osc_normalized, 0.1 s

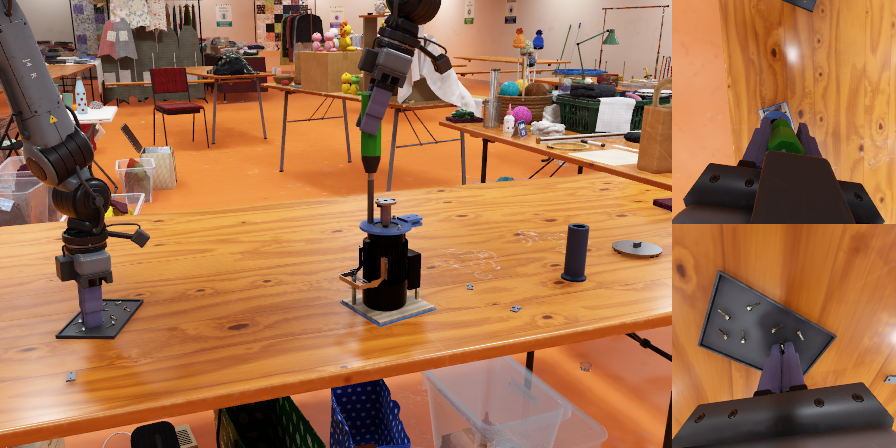R 104 -385 776, 0 -4 -100, 100 5 0, 5. L 299 42 1085, -17 -30 -94, -88 48 0, 37. Base. Camera 1160 -602 1236, -79 53 -29, 56 83 -1

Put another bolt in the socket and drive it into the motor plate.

[0.000, 0.000, 0.000, 0.000, 0.000, 0.000, 1.00, 0.000, 0.000, 0.000, 0.000, 0.000, 0.000, 0.43, 0.000, 0.000, 0.000]
